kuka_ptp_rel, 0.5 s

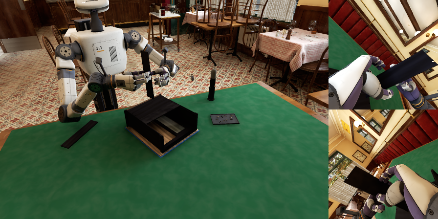R joints 32 20 -18 115 64 -48 73, 561 -17 1090, -1 100 0, 100 1 0, 36, tips 13 22 124, 24 71 125, 7 74 125, -10 43 56, -22 42 51. L joints 36 36 -35 115 61 -27 85, 561 18 1053, 3 -100 0, -100 -3 0, 69, tips 15 -5 124, 24 -89 126, 6 -89 125, -10 -40 66, -21 -40 59. Torso joints 619. Base. Camera 1276 -469 1441, -66 51 -55, 63 77 -4

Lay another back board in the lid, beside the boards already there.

R: PTP_REL {A1 0.01, A2 -0.03, A3 -0.03, A4 0.01, A5 -0.06, A6 -0.01, A7 0.03}
R: GRIP(21.3)
L: PTP_REL {A1 -0.35, A2 -2.35, A3 -0.77, A4 -0.71, A5 -3.68, A6 1.83, A7 -2.15}
L: GRIP(69.4)
